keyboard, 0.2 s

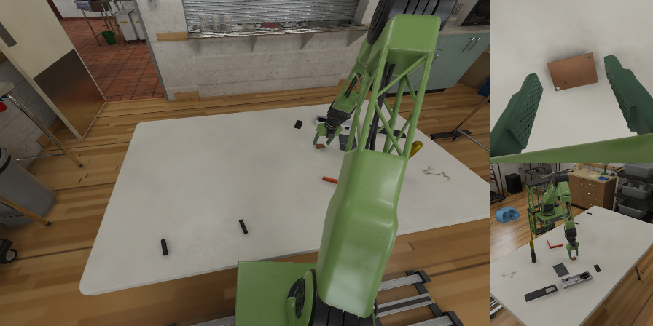R 441 713 801, 0 98 18, 100 0 1, 68. Base. Head 2 48. Camera 747, 0 74 67, 100 0 0

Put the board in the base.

> d1 f11 w3
